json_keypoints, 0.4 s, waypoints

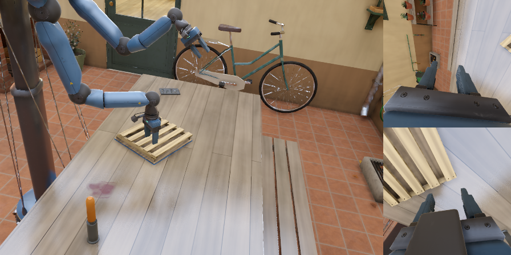R 502 -176 152, 3 0 -100, 52 -85 1, 62. L 741 39 544, 69 -18 -70, -64 29 -71, 44. Base. Camera 480 -1478 1065, 14 83 -54, 99 -9 12
{"right": {"points": [498.4, -176.1, 271.9, 480.3, -140.8, 151.5, 523.3, -210.8, 152.5]}, "left": {"points": [658.2, 60.9, 627.1, 721.0, 48.2, 520.7, 761.9, 29.3, 566.5]}, "base": [0.0, 0.0, 0.000]}

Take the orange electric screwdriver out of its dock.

{"right": {"points": [503.9, -332.2, 303.5, 493.2, -295.9, 182.4, 523.9, -372.1, 184.8]}, "left": {"points": [658.1, 60.8, 627.2, 721.0, 48.1, 520.8, 761.9, 29.3, 566.6]}}
